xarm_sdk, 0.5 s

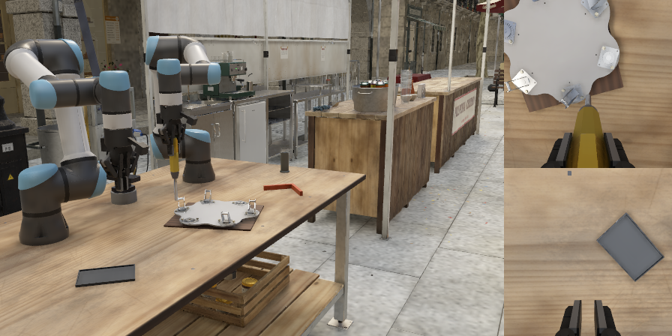R 429 -430 232, 0 -1 -100, 0 -100 1, 12. L 324 -72 255, 0 1 -100, 7 -100 -1, 29. Camera 1423 -1412 576, -49 84 -23, 86 50 -2
right.set_servo_cartesian([429.2, -429.8, 231.9, 179.7, 0.2, -0.1])
right.set_gripper_position(119)
left.set_servo_cartesian([323.7, -71.6, 255.5, -179.2, 0.0, 3.8])
left.set_gripper_position(290)

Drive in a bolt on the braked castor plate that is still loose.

left.set_servo_cartesian([385.0, -122.7, 261.5, -179.2, 0.1, 3.8])
left.set_gripper_position(152)
